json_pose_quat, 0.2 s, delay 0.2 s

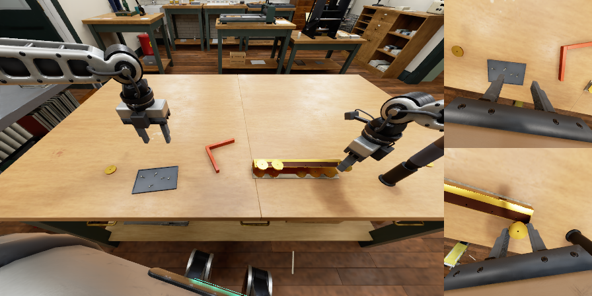R 485 -303 86, 0 0 -100, 69 -73 0, 38. L 384 291 158, 0 1 -100, 26 -97 -1, 56. Base. Head 14 48. Camera 117 19 476, 65 16 -74, 24 -97 0
{"right": {"position": [0.485, -0.303, 0.086], "rotation": [0.001, 0.929, 0.369, 0.000], "gripper": 0.038}, "left": {"position": [0.384, 0.291, 0.158], "rotation": [0.004, -0.992, -0.129, 0.002], "gripper": 0.056}, "base": [0.000, 0.000, 0.000], "head": [0.243, 0.838]}

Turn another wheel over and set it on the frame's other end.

{"right": {"position": [0.490, -0.299, 0.084], "gripper": 0.001}, "base": [0.000, 0.000, 0.001], "head": [0.240, 0.838]}
